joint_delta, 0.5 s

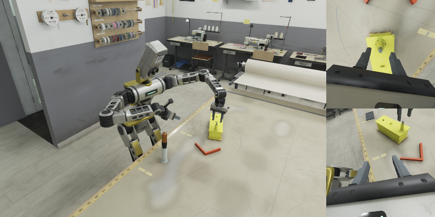R joints 96 51 -91 124 -62 39 152, 354 -2 248, 0 82 -57, 100 0 0, 59. L joints 110 48 -114 84 -75 82 -43, 508 289 167, 1 -1 -100, -97 -24 -1, 48. Torso joints 345. Base. Camera 1200 -920 982, -64 61 -48, 69 73 1

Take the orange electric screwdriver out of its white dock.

R507499522479488581340498 L496500499501498495500500 T504 B500500500
